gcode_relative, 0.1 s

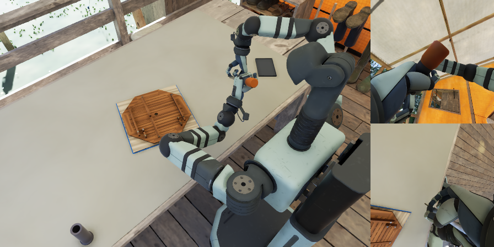R 472 -165 199, 27 69 -68, -65 -39 -65, 0, tips 15 33 90, 16 44 92, 6 37 59, -8 35 52. L 341 -166 295, -28 -93 25, -60 -3 -80, 0, tips 30 -53 86, 17 -31 58, 5 -30 57, -8 -28 51. Base. Camera -74 531 994, 48 -39 -79, -66 -75 -4

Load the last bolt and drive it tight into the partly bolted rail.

T1 G91 G1 X0.5 Y-0.4 Z0.2
T2 G91 G1 X0.0 Y0.0 Z0.0 A0.0 B0.0 C0.0 S0.6
